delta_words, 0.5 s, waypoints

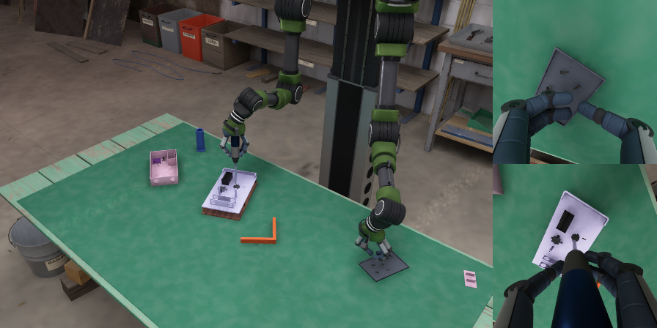R -59 1017 1631, 1 100 -1, 95 -1 30, 26, tips 0 -21 144, 12 22 146, -12 21 146. L 432 1187 1212, 21 98 -1, -78 17 60, 6, tips 0 12 129, 12 -11 131, -12 -11 131. Base. Camera 1231, -1 55 84, 100 1 0

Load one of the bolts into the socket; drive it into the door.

R down 3 away 1 tipaway 0 close 15t500519492i500484495m500485495 L right 0 close 1t500500500i500500500m500501500 B500500500
